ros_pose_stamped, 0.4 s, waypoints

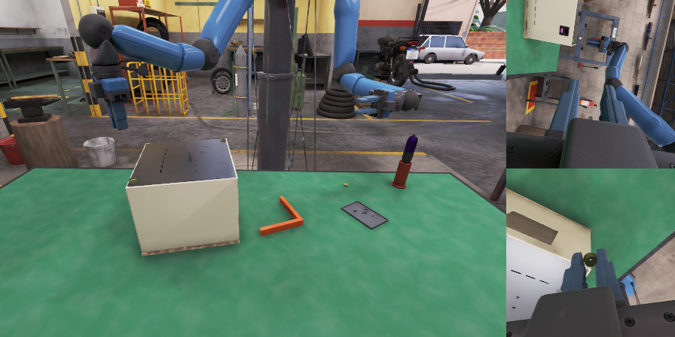R 326 -707 270, 0 0 -100, -90 -45 0, 16. L 429 44 277, 0 -100 -1, 0 -1 100, 28. Base. Camera 1099 -637 492, -82 35 -46, 39 92 1
right_pose: {position: {x: 0.3264, y: -0.7069, z: 0.2700}, orientation: {x: -0.850, y: 0.527, z: 0.002, w: 0.001}}
right_gripper: {position: 0.0156}
left_pose: {position: {x: 0.4294, y: 0.0440, z: 0.2773}, orientation: {x: 0.711, y: 0.000, z: 0.003, w: 0.703}}
left_gripper: {position: 0.0276}
base: {forward: 0.0000, left: 0.0000, turn_left: 0.000}

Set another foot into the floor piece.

right_pose: {position: {x: 0.3260, y: -0.7085, z: 0.2690}, orientation: {x: -0.850, y: 0.527, z: 0.002, w: 0.002}}
right_gripper: {position: 0.0118}
left_pose: {position: {x: 0.4287, y: 0.0421, z: 0.2776}, orientation: {x: 0.711, y: -0.001, z: 0.004, w: 0.703}}
base: {forward: 0.0365, left: 0.0591, turn_left: -0.032}
